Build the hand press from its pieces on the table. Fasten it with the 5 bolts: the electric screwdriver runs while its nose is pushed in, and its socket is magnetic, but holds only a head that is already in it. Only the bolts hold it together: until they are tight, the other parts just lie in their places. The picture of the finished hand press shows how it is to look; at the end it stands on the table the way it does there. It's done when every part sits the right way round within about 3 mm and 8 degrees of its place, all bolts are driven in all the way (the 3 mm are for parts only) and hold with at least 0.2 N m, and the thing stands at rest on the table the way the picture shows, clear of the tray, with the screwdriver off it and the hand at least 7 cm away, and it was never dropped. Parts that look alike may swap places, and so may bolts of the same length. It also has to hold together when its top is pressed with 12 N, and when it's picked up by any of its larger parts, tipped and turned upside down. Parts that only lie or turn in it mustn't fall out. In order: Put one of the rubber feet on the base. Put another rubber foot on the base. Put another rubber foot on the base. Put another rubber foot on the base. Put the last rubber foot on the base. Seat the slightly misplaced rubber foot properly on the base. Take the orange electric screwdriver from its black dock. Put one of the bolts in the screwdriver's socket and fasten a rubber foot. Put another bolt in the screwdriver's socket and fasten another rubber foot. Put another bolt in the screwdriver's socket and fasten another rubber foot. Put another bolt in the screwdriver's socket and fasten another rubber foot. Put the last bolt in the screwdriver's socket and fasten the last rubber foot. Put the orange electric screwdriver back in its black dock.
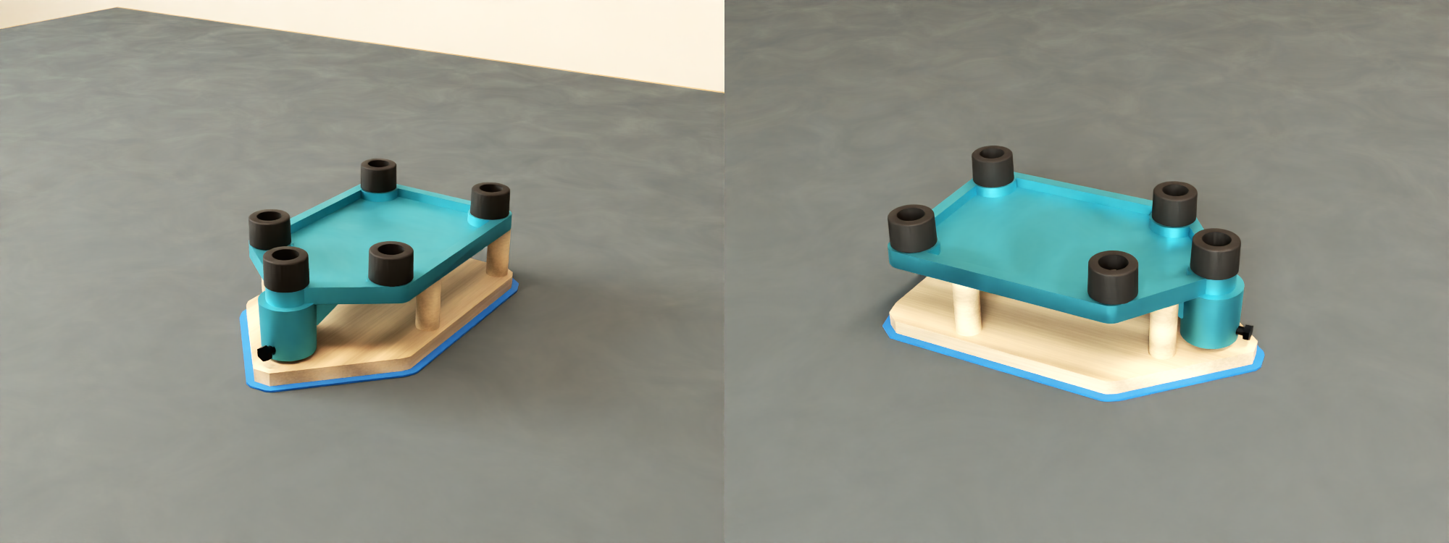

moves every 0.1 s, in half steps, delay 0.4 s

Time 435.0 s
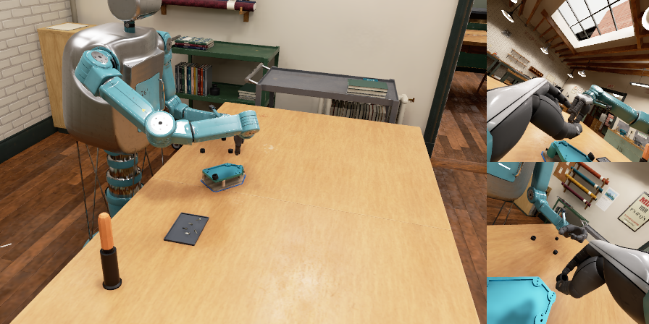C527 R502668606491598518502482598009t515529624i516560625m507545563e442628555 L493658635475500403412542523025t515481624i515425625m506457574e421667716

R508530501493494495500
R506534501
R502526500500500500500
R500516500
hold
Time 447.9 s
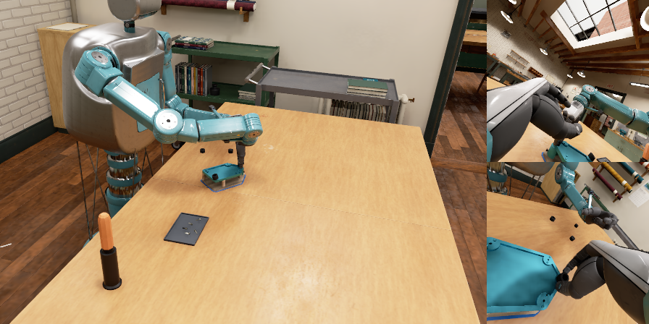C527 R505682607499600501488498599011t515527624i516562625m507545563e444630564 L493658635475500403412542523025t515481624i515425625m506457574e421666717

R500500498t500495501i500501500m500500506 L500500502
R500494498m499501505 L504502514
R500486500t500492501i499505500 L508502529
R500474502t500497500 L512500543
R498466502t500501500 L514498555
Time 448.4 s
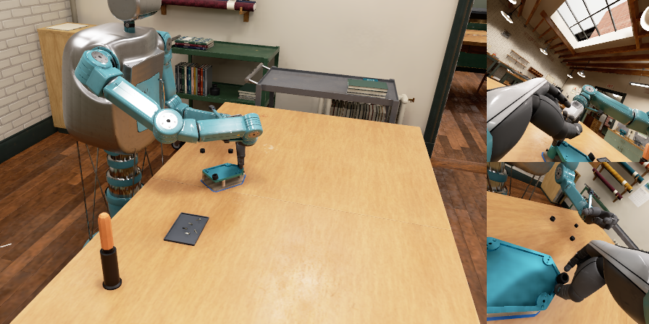C527 R505682607498600501488499599020t515521624i516569625m507543571e444630564 L493658635475500403412542523025t515481624i515425625m506457574e421666717

R493458507t500504500i500501500 L517500564
R486458516500504500500 L519500568
R476476530500518500500 L516500560
R466500543500530500500 L512500547
R455512557500534500500 L509500533
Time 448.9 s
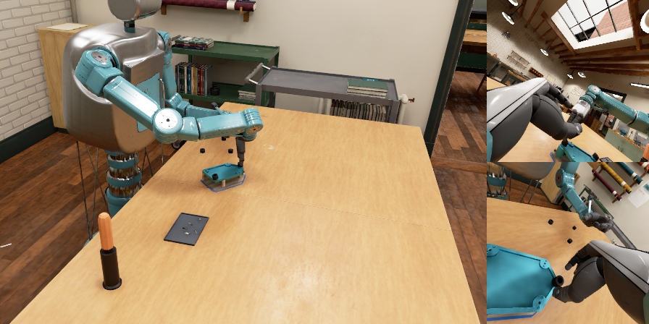C527 R504675607499600501488499599026t515518625i515574625m506544574e444629562 L496658647475500403412542523025t515481624i515425625m506457574e422665722

R448514566500534500500 L507500523
R445516568500536500500 L504500512
R444518566500536500500
R446516566500536500500 L500500500
R447516568500536500500
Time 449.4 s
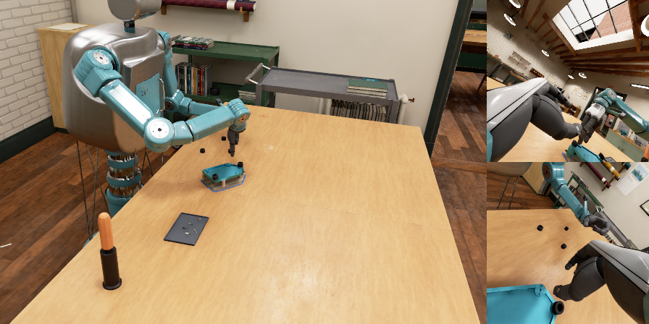C527 R494674619499600501512500599025t515519625i515574625m506544574e436638558 L500658659475500403412542523025t515481624i515425625m506457574e423664727

R447516568500536500500
R447516568500536500500
R447516568500534500500
R448516566500534500500
R453512557500530500500
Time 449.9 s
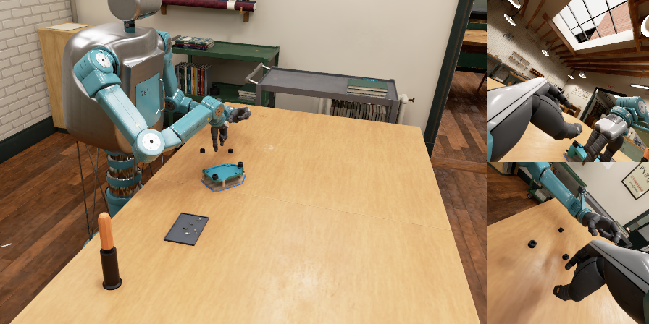C527 R480678637500600500543500590025t515519625i515574625m506544574e427648562 L500658659474500403412542523025t515481624i515425625m506457574e423663727

R462510546500524500500
R474506532500518500500
R483504523500512500500
R489502512500506500500
hold
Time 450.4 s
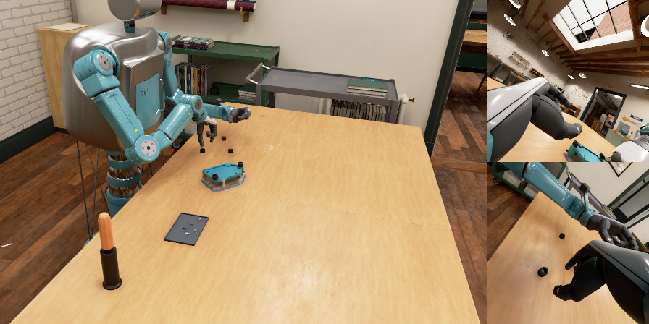C527 R468681652500600500567500575025t515519625i515574625m506544574e420657574 L500658659475500403412542523025t515481624i515425625m506457574e423663727

hold
hold
hold
hold
hold
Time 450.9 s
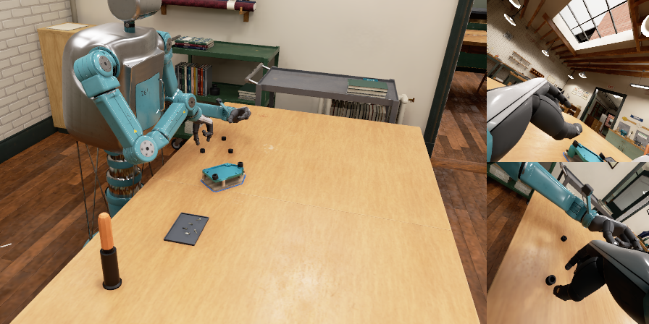C527 R465682655500600500571500571025t515519625i515574625m506544574e418659577 L500658659475500403412542523025t515481624i515425625m506457574e423663727

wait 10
R500504502
R499510504
R499518506
R497526506
R497530506
R497530505
R498526502
R500520500
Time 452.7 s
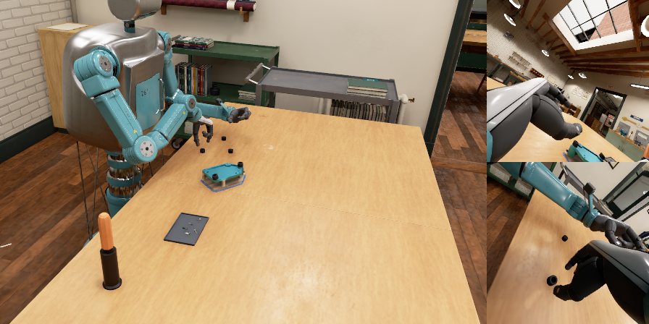C527 R465685656500600500571500571025t515519625i515574625m506544574e417659578 L500658659475500403412542523025t515481624i515425625m506457574e423663727

R500516500
R500512500
R500506500
hold
hold
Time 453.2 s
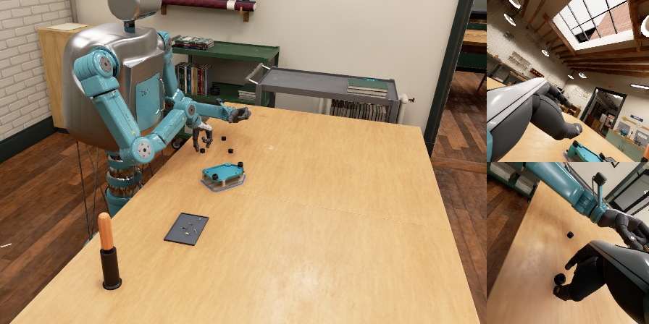C527 R465691657500600500571500571025t515519625i515574625m506544574e415660578 L500658659475500403412542523025t515481624i515425625m506457574e423663727

Rt500505500i500495500
hold
Rt500505500i500495500
Rt500505500i500495500
Rt500505500i500495500
Rt500505500i500495500
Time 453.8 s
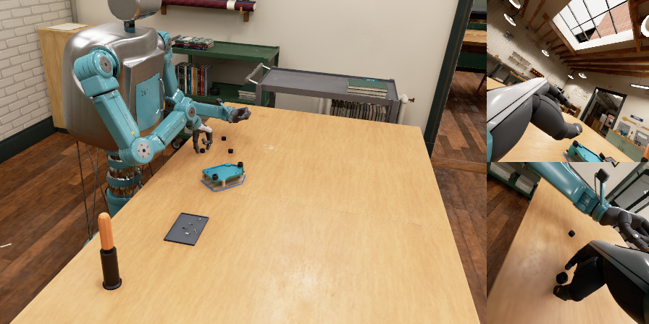C527 R465692657500600500571500571021t515521625i515572625m506543574e414661578 L500658659475500403412542523025t515481624i515425625m506457574e423663727

Rt500505500i500495500
Rt500505500i500495500
Rt500505500i500494500
Rt500503499i500497499
Rt501507498i501493498m500500498
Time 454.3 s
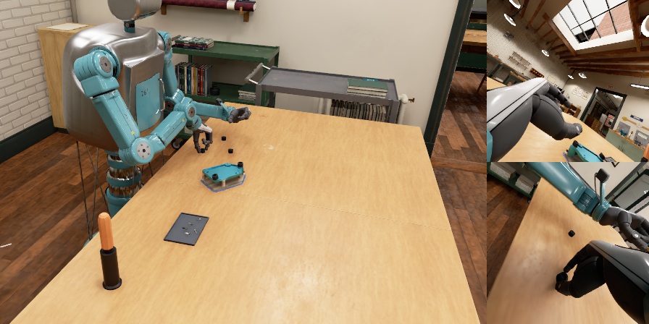C527 R465692657500600500571500571011t515529625i516565626m506543574e414661578 L500658659475500403412542523025t515481624i515425625m506457574e423663727

R500502500t501511496i502490496m500500497
hold
Rt500512497i501488497m500500497
Rm500500497
Rt501511497m500500497
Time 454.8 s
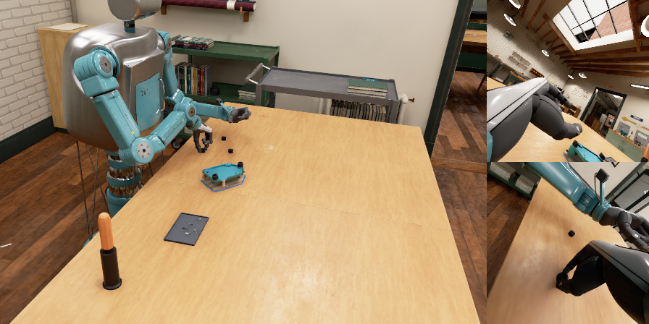C527 R465692657500600500571500571007t515531625i516562626m506544573e414661578 L500658659475500403412542523025t515481624i515425625m506457574e423663727

Rm500500497
Rm500500497
Rm500500497
Rm500500497
Rm500500497
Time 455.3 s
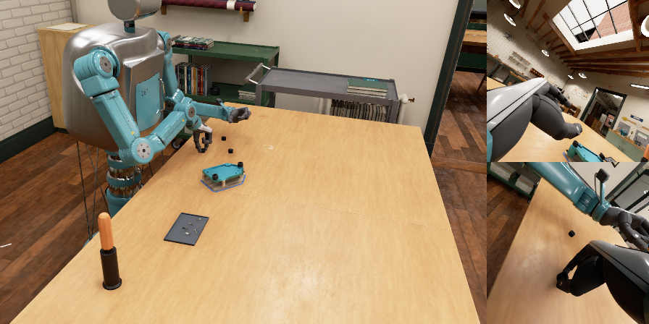C527 R465692657500600500571500571007t515531625i515562626m506544568e414661578 L500658659475500403412542523025t515481624i515425625m506457574e423663727

Rm500501498
Rm500501498
hold
hold
hold
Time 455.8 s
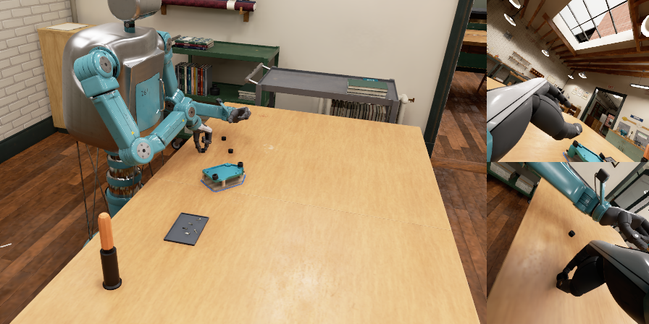C527 R465692657500600500571500571007t515531624i515562626m506545563e414661578 L500658659475500403412542523025t515481624i515425625m506457574e423663727

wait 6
R500496500
R500484500
R502470500i502488496
R502456498
R503452492500502502500
R508458483505506503500i502489496
R511472480509512509500
R508486483514518516500
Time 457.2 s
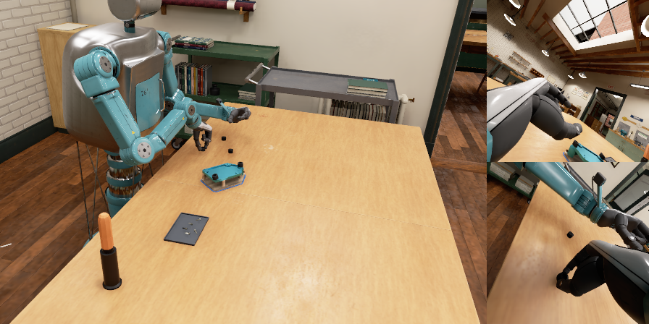C527 R465688657500600500571500571007t515531625i515562626m506545562e416660578 L500658659475500403412542523025t515481624i515425625m506457574e423663727

R506492485517522520500
R509492481517524520500
R513490476517524520500
R512490472519524520500
R514490470519524520500e489502481
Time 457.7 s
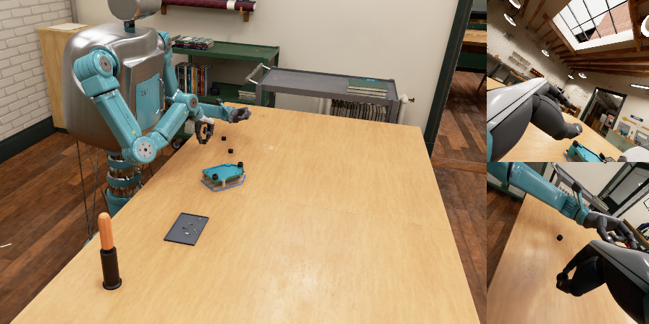C527 R466680653492599509578501563007t515531625i516562625m506545562e416660577 L500658659475500403412542523025t515481624i515425625m506457574e423663727

R514490470519526520500e496496472
R514490470519526522500e501490466
R512490470519524522500e503488461
R512488470519524520500e501490466
R512488472517524520500
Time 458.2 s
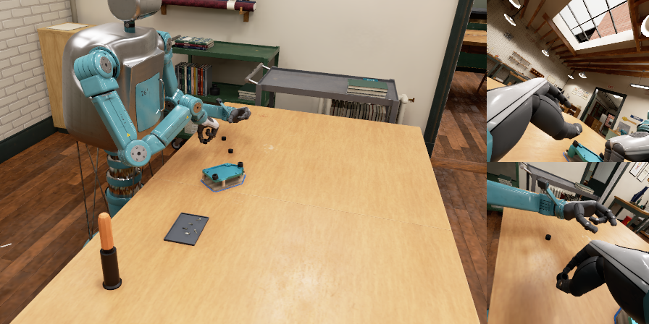C527 R469677647478593528589507545007t515531625i516562625m506545562e413660573 L500658659475500403412542523025t515481624i515425625m506457574e423663727

R512490472519524520500
R512492470519524520500
R512492470519524520500
R510490472519524522500
R510490472519524522500
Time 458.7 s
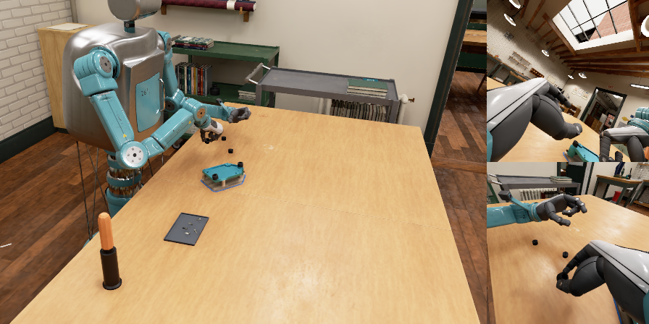C527 R472674641470582549595518527007t515531625i516562625m506545562e412659566 L500658659475500403412542523025t515481624i515425625m506457574e423663727

R510490472517524520500
R510490472517524520500
R510490472519526520500
R510492470519526520500
R510490470519524520500
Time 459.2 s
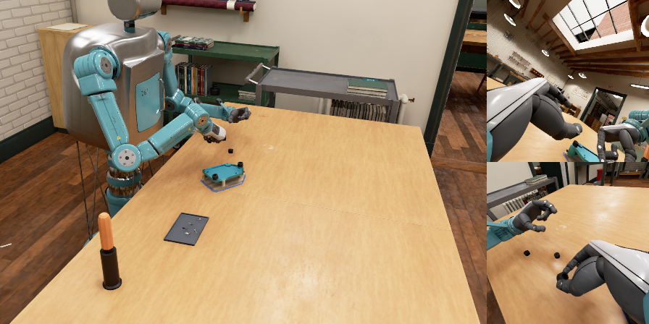C527 R475671634469567567594532512007t515531625i516562625m506545562e409660564 L500658659475500403412542523025t515481624i515425625m506457574e423663727

R510490472517524520500 L499500494
R508492473517524522500 L495500480
R508492473519524522500 L489500465e497504490
R508492473519524520500 L485500448
R509490475519524520500 L483498436
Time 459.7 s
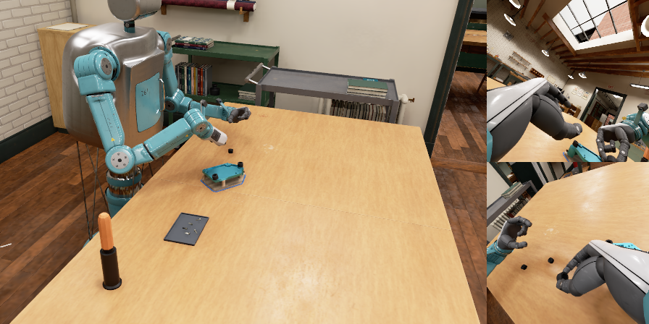C527 R478667627476548585587549497007t515531625i516562625m506545562e404661564 L500658659475500403412542523025t515481624i515425625m506457574e423663727

R509488475519524520500 L480498426
R509490475519524520500 L479500420
R507490475517524520500 L479502418e497508464
R507490475517524520500 L480500424e505504475
R507490475519524520500 L483500434e508500487
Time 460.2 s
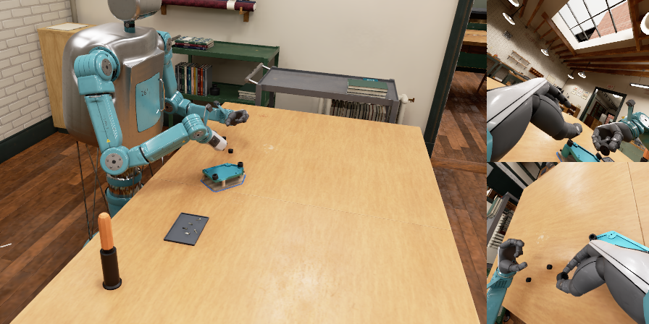C527 R480665621488531594576564489007t515531625i516562625m506545562e401662564 L497658649474500403412542523025t515481624i515425625m506457574e422665723

R507490475519524522500t502512497 L487500447500500500500e511500492
R507490475519524522500 L489500463
R507492477517524520500 L493502477e506500497
R505492481514520516500 L496500488
R506492485512516513500
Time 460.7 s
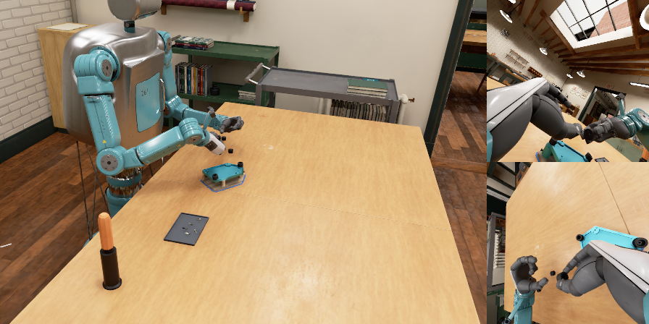C527 R483661614507512599558580486007t515531625i516562625m506545562e397664566 L491658627474500403412542523025t515481624i515425625m506457574e423666715

R505494489509512509500
R503496492507508505500
hold
hold
Rt501512497
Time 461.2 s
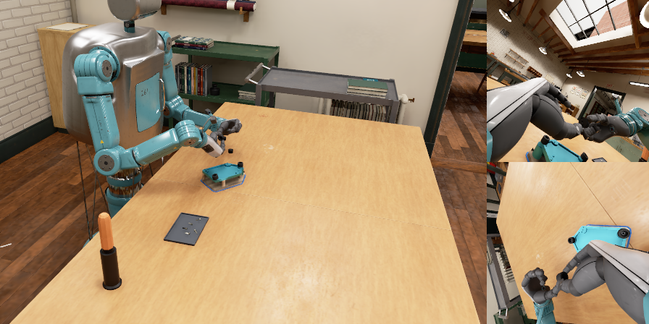C527 R485658608524501597543590488007t516531625i516562625m506545562e396664568 L490658623474500403412542523025t515481624i515425625m506457574e423666714

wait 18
Ri501489497
hold
hold
hold
hold
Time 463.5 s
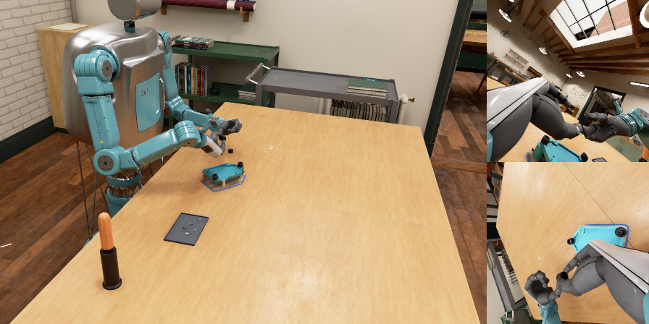C527 R486658608526500597541591489007t516531625i516562625m506545562e395665568 L490658623474500403412542523025t515481624i515425625m506457574e423666714

Rt500511497
hold
hold
hold
hold
hold
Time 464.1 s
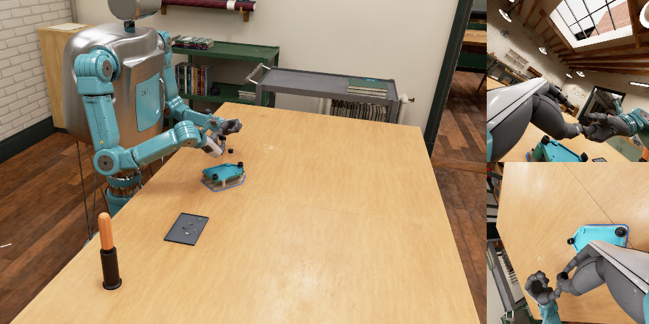C527 R486658608526500597541591489007t515532625i515562626m506545562e395665568 L490658623474500403412542523025t515481624i515425625m506457574e423666714

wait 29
R500500500500496498500 L503504510504502499500
R502498500499490492500 L505510522510506497500
R504498499496484488500 L511516535517508494500
R506496499496478484500 L514520546523510493500
R506494499497474480500 L515524554527512492500
R506494499497472478500 L516528560529514492500
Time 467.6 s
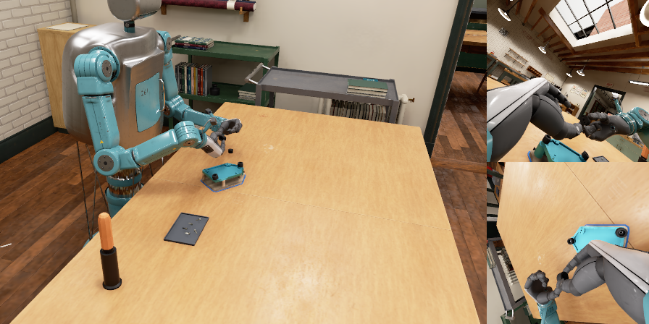C527 R486658608523499597543590490007t515532625i515562626m506545562e396664567 L491659625473503404413542526025t515481624i515425625m506457574e425666717

R506494499495470476500 L514530557531512492500
R508494499495470476500 L509526549531508494500e532464560
R508494501497470476500 L505520536531500494500
R506494501497470478500 L501512524534492495500
R506492499497470478500 L500508516534488495500
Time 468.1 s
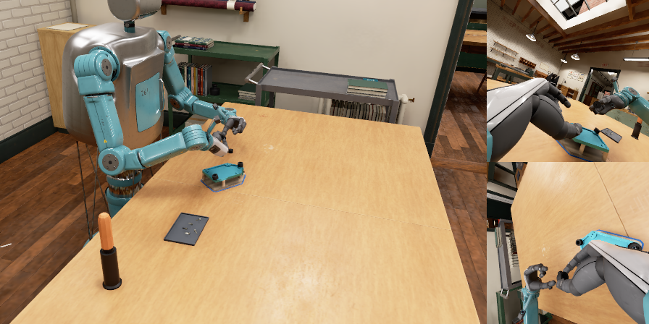C527 R486656608499501600560580500007t515532625i515562626m506545562e402661563 L494667639464528411420540545025t515481624i515425625m506457574e434659732

R506492499495472476500 L500506514534488495500
R506494501495472476500 L500506514532488496500
R506494503495470478500 L498506514532486496500
R506492503497470478500 L496508515532486496500
R506492503497470476500 L498508512532486496500
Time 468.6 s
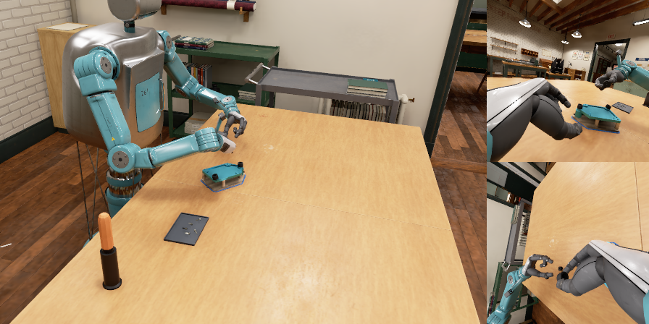C527 R487655607473507596573566515007t515532625i515562626m506545562e412657560 L495671646471555422419528551025t515481624i515425625m506457574e440648747

R506492501495470476500 L500508514534486495500
R506492501495470476500 L500508514534486495500
R505492503495470478500 L500510514534486495500
R505492503497470478500 L500512512534486495500
R505490503497470476500e535466491 L500512512534486495500
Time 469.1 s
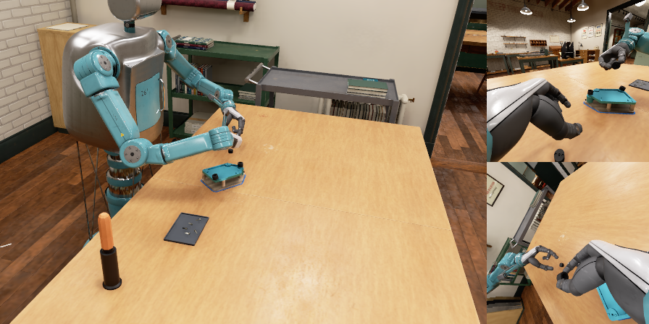C527 R488654608453517587579552532007t515532625i515562626m506545562e420653560 L494674650481575436414519548025t515481624i515425625m506457574e442642752

R505490503495470476500 L498512512534486495500
R505490503495472476500e533464491 L498510512534488495500
R505492503497470476500e531464494 L498512512534488495500
R505492503497470478500 L500512512534486495500
R505492503495470478500e531464502 L499512510532486496500
